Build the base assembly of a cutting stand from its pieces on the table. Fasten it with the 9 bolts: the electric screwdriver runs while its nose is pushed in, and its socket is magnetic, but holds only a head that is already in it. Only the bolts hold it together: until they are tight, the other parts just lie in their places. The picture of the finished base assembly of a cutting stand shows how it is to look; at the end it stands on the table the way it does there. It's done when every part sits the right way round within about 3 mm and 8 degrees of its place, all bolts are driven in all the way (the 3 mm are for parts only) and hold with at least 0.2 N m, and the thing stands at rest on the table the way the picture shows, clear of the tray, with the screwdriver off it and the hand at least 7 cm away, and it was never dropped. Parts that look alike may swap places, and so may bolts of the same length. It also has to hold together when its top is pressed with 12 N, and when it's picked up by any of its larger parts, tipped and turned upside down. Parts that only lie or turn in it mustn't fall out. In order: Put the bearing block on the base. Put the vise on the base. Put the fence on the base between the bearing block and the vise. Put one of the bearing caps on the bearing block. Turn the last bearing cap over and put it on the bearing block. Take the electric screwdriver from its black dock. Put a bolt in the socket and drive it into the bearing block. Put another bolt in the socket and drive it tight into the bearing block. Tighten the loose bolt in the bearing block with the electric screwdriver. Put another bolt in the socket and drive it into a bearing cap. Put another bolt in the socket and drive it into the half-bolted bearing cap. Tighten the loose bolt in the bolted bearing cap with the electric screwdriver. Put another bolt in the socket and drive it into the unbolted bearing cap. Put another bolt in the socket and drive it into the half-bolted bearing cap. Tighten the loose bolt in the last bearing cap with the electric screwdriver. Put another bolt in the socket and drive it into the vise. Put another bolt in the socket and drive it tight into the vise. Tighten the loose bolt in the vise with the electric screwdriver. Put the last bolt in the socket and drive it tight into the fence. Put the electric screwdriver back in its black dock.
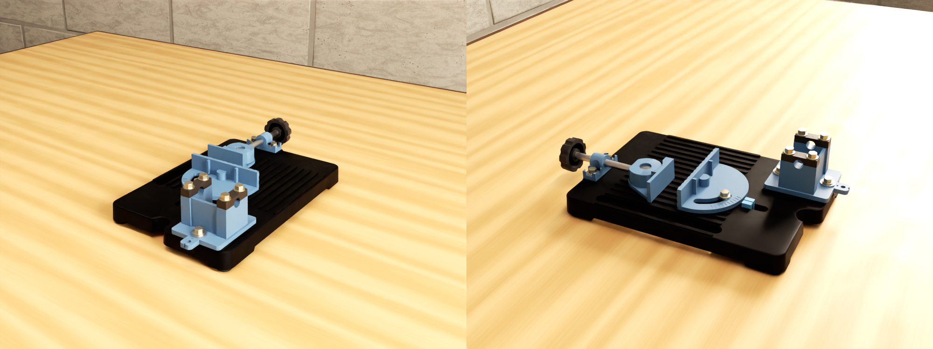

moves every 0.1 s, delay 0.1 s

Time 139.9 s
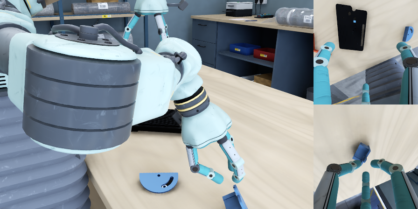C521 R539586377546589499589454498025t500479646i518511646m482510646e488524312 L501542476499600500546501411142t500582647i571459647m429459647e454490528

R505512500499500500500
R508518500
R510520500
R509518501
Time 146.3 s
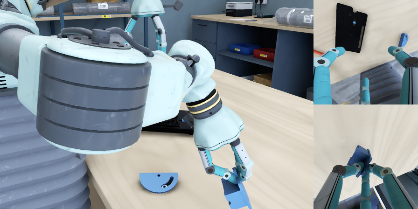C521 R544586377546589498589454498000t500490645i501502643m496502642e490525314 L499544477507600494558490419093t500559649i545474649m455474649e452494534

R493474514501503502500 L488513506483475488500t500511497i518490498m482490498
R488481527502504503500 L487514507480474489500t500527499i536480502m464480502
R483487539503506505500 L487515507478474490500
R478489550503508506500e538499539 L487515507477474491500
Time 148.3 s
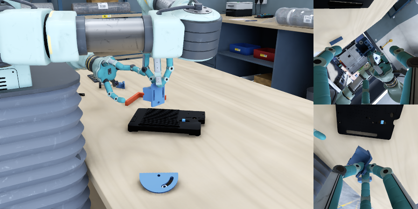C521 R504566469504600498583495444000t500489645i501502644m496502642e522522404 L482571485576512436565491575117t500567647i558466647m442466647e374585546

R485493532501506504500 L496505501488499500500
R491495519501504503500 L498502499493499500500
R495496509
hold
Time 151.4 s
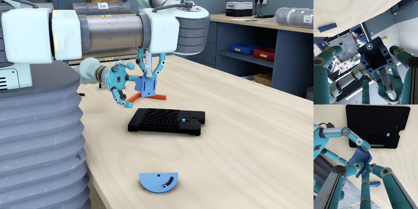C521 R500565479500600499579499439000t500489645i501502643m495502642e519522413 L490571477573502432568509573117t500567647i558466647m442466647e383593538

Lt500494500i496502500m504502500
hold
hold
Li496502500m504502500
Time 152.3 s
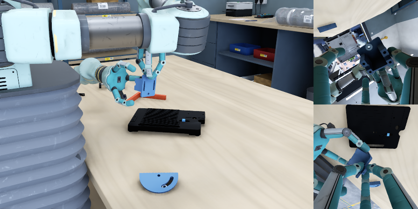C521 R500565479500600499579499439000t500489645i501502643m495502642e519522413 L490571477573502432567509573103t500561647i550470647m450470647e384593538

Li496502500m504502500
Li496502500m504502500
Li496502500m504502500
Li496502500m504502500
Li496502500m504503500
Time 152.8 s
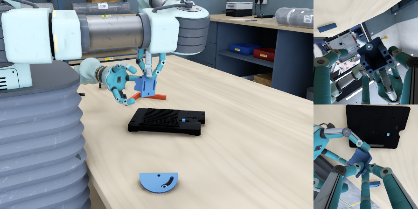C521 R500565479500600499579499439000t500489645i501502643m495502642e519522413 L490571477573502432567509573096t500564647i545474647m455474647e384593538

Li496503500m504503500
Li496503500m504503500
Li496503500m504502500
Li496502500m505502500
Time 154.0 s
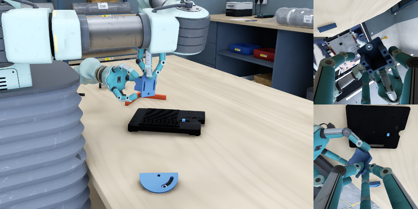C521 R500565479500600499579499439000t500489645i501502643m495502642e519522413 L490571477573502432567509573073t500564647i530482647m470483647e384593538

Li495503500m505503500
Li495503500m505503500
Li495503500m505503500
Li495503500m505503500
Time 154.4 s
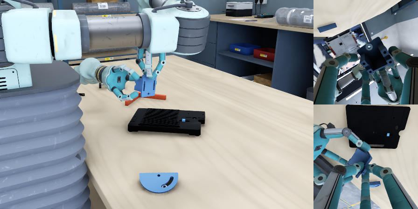C521 R500565479500600499579499439000t500489645i501502643m495502642e519522413 L490571477573502432567509573065t500564647i525486647m475486647e384593538

Li495503500m505503500
Li495503500m505503500
Li495503500m505503500
Li495503500m505503500
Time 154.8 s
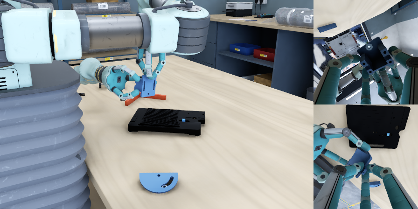C521 R500565479500600499579499439000t500489645i501502643m495502642e519522413 L490571477573502432567509573056t500564647i519489647m481489647e384593538

Li495503500m505503500
Li495503500m505503500
Li494503500m505503500
Li494503499m505503499
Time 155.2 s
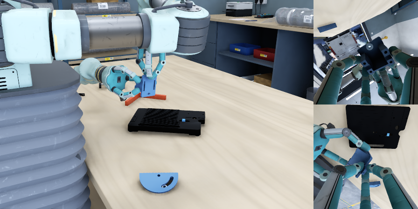C521 R500565479500600499579499439000t500489645i500502643m495502642e519522413 L490571477573502432568509573047t500564647i514492647m487493647e384593538

Li494504499
Li494504499m500500499
Lt500492500i498502499m502502499
R499498498 Lt500488500i496503497m506504497
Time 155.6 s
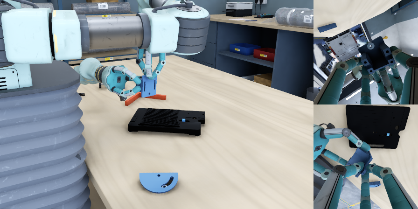C521 R500565479500600499579499439000t500489646i500501643m495501642e519522413 L490571477573502432568509573042t500565647i509494647m490494647e384593538

Lt500485500i492506494m511507494
Lt500486500i490508493m512508493
R500498499
Lm508509494
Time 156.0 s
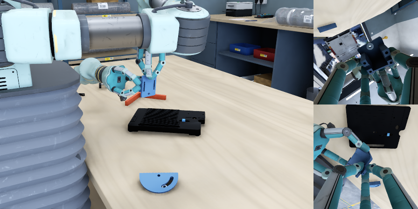C521 R500565479500600499579499439000t500489645i500501643m495501642e519522413 L490571477573502432568509573036t500560646i506494646m493494646e384593538

hold
Li492508494m507508495
hold
hold
Lm507509495
Li493509494
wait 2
Rt500518489i481488483m518491486
Rt500509495i491494493m509496494 Lt500480499i486513489m514513489
Rt500499500i501500500m499500500 Lt500474498i481515484m519515485
Rt500498500i502501500m498501500 Lm518516485
Rt500498500i503501500m497501500 Li481515484
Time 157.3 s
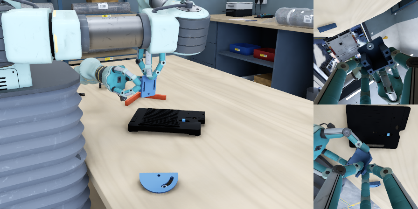C521 R500565479500600499579499439001t500486646i502503644m493503643e519522413 L490572477573502432568510573035t500560646i506495645m494495645e384593538

Rt500498499i503501499m498502499
Rt500492500i511506501m494505502
Rt500491500i512506502m493505503 Li482515485
Rt500495500i512506502m492505503 Li482516485
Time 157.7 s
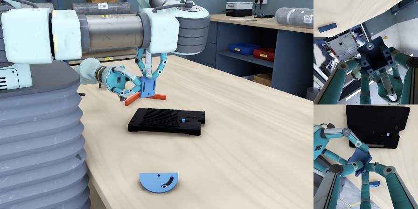C521 R500564479500600499579500439011t500482646i508506644m489505643e519522413 L490572477573502432567510573035t500560646i506495645m494495645e384593538

Rt500499500m495504502 Lm516516486
Ri504502501m497503501
R499496499t500501501m498502501
R499492499
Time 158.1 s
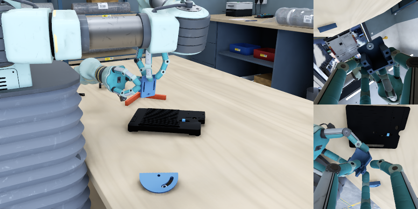C521 R500564479500600499579500439025t500479646i517511646m483510646e519522413 L490572477573502432567510573035t500560646i506495645m494495645e384593538

R499485499
R499479498
R499472499
R499469499 Li483516485
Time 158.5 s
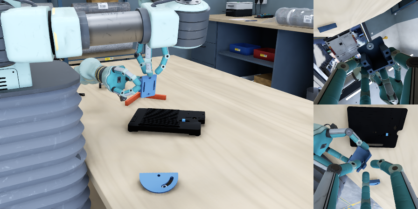C521 R500559479500600499579500439025t500479647i518511646m482510646e519519414 L490572477573502432567510573035t500560646i506495645m494495645e384593538

R499472499 Lm515517486
R499479499
R499488499
hold
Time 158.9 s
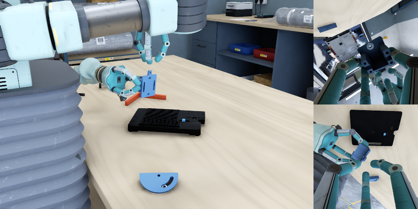C521 R500550479500600499579500439025t500479647i518511646m482511646e518511414 L490572477573502432567510573035t500560646i506495645m494495645e384593538

hold
Li483516486
R499498498
hold
Lm514517487
hold
Li484516486
Lt500475498
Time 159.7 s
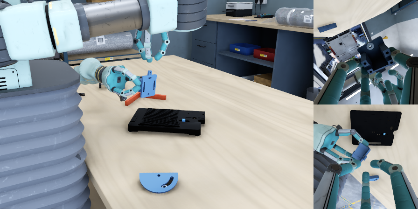C521 R500550479500600499579500439025t500479647i518511646m482511646e518510414 L490572477573502432567510573035t500561646i506495645m494495645e384593538

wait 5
Lm513517487
hold
Li485516487
Lm513517488
R500499496 L501498500501500501500
R502500492 L503499501502500503500
R506502481500502500500 L510500503505499509500
R511503469500503500500e509509471 L518501505508499516500
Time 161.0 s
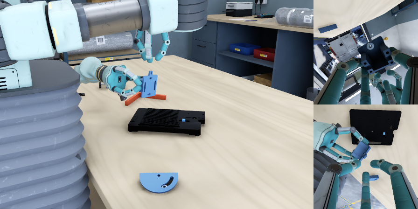C521 R501550476500600499579499438025t500479647i518511646m482511646e519511411 L492572478573507432567511573035t500561646i506495645m494495645e386592540

R516505455500504500500 L528502509512497523500
R520507445500504500500 L535504512515496528500m512517488
R522507440500504500500 L538504515516494531500
R521507438500505500500e506511437 L539504515517493532500
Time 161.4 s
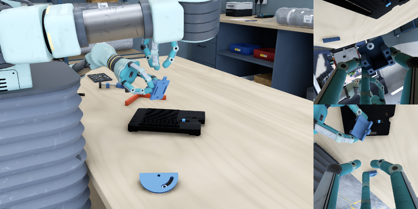C521 R507552461500600499576499435025t500479647i518511646m482511646e522513399 L501575482569536437560519578034t500561646i506495645m494495645e400585545

R521507438500505500500 L539504515518492531500
R521507439500505500500 L539504515519492531500
R522509440500505500500 L538506514519491530500i486515488
R521508440500505500500e489507439 L539505514520491530500
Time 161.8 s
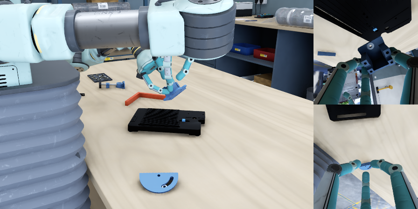C521 R515555439500600500572500430025t500479647i518511646m482511646e523517375 L516579488552573455544522587034t500561646i506496645m494495645e425565548

R521507440499505500500 L538505515520490528500e568439470
R520506441499504500500 L537504514520490527500
R518507444499504500500 L533505513519490524500m511517489
R518504448500504499500 L530502512518491521500
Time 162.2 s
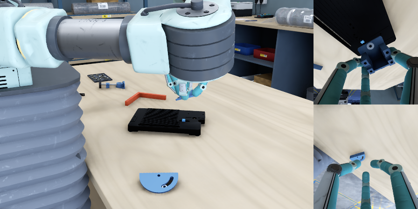C521 R523559417500600499567500426025t500479647i518511646m482511646e518519353 L529583493525595480526513596034t500561646i506496645m494495645e450543539

R518505448500504499500 L524505510516492517500i487515488
R518507445500504500500 L518510508512494512500
R517507447500504500500 L511517505508496507500
R515506453500504500500 L504526503
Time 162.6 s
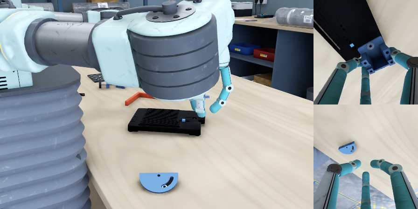C521 R530561398500600500564500423025t500479647i518511646m482511646e509520335 L538586497505600499516500599034t500561646i505496645m494496645e465530519

R511504466499503499500 L500527502502499501500
R507502479499502500500 L498521502i488515489
R503500490 L498512500t500475498
L498506499
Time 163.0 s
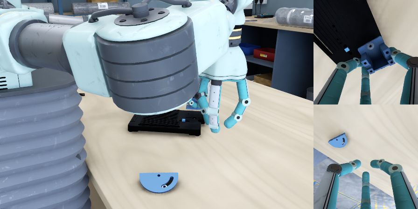C521 R534563386500600500561500421025t500479647i518511646m482511646e502520326 L539596498503600501515498599034t500561646i505496645m494496645e467534513

L498503499
L498501500
L498502500
L498501501m510517489
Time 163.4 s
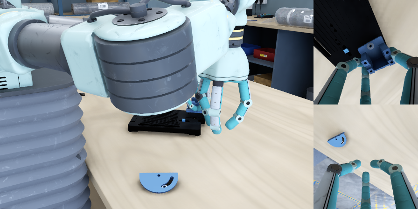C521 R535563385500600500561500421025t500479647i518511646m482511646e502520325 L539598498503600501515498599034t500561646i505496645m494496645e467535512

L498501500
hold
L497498500i489515489
hold
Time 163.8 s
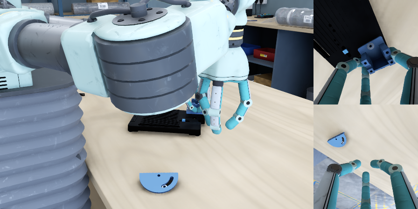C521 R535563385500600500561500421025t500479647i518511646m482511646e502520325 L539599498503600501515498599034t500561646i505496645m494496645e467536512

Li489515490
hold
hold
hold
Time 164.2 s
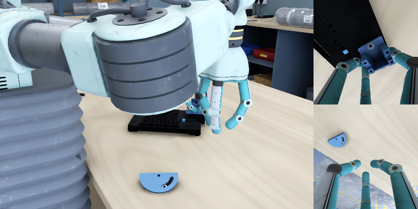C521 R535563385500600500561500421025t500479647i518511646m482511646e502520325 L539599498503600501515498599034t500561646i505496645m494496645e467536512

hold
hold
hold
Lm510517490
Li490516490
hold
Lt500474498i480512484m520512484
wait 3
Li481514484
L498498500
L498499500500501500500
L498501500500502500500
L497502500
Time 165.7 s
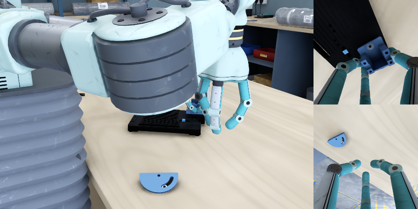C521 R535563385500600500561500421025t500479647i518511646m482511646e502520325 L539599498503600501515498599034t500560646i505494645m494494645e467536512

L497503500
L498502500
L498501500
L498500500
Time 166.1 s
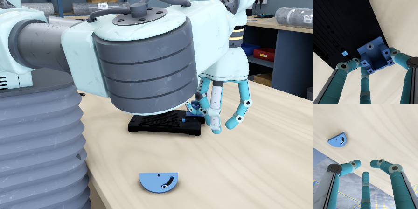C521 R535563385500600500561500421025t500479647i518511646m482511646e502520325 L538601498503600501516498599034t500560646i505494645m494494645e467537512

hold
L498499501
L498499500
hold
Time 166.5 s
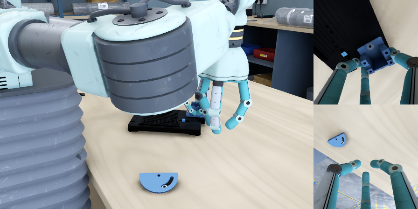C521 R535563385500600500561500421025t500479647i518511646m482511646e502520325 L539602498503600501516498599034t500560646i505494645m494494645e467538511

hold
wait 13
L497497501
L497496502
L497497502
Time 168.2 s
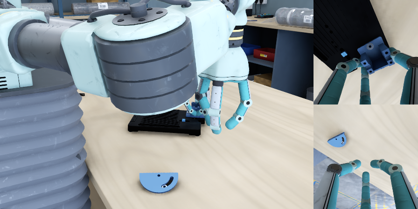C521 R535563385500600500561500421025t500479647i518511646m482511646e502520325 L539602498503600501516498599034t500560646i505494645m494494645e467538511

hold
L498499500
hold
L498498500
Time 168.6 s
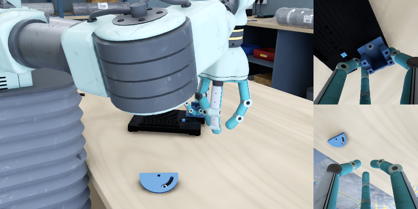C521 R535563385500600500561500421025t500479647i518511646m482511646e502520325 L538602498503600501516498599034t500560646i505494645m494494645e467538512

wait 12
Lt500487500i490507493m510507493
Lt500499500i499500500m501500500
Lt500502500i501499500m499499500
Lt500503500i502499500m498499500
Lt500503500i503499499m497499499
Lt500506500i511495500m489495500
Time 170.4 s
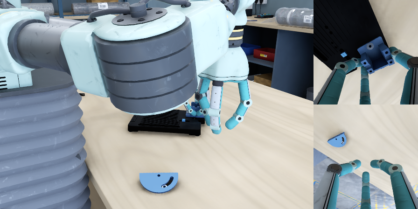C521 R535563385500600500561500421025t500479647i518511646m482511646e502520325 L538602498503600501516498599040t500563646i507492646m492492646e467538512

Lt500512500i528487500m473486500
Lt500519500i540480501m460479501
Lt500514501i541478501m460479501
Lt500507501
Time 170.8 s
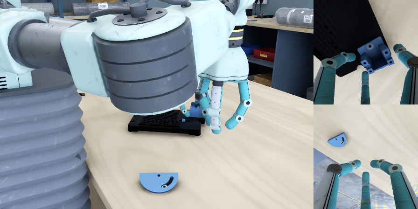C521 R535563385500600500561500421025t500479647i518511646m482511646e502520325 L538602498503600501516498599093t500579646i536479647m464478647e467538512

Lt500501500i515492499
hold
Lt500499499
Lt500496500
Lt500494501
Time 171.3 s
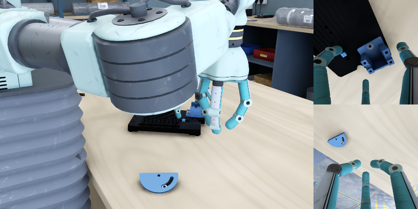C521 R535563385500600500561500421025t500479647i518511646m482511646e502520325 L538602498503600501516498599126t500582646i557467647m444467647e467538512

Lt500493501
Lt500493500
Lt500493500
Lt500494500
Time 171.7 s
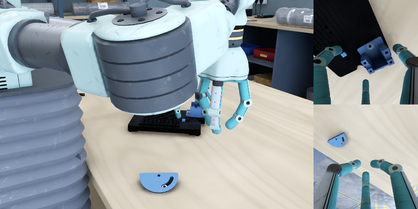C521 R535563385500600500561500421025t500479647i518511646m482511646e502520325 L538602498503600501516498599120t500573647i557467647m444467647e467538512

Lt500494500
hold
hold
L498497500
L498494500
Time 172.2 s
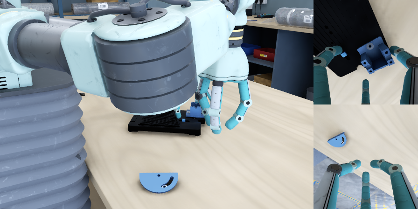C521 R535563385500600500561500421025t500479647i518511646m482511646e502520325 L538602498503600501516498599115t500566647i557467647m444467647e467538512

L498489500
L497485500
L497481500
L498477500
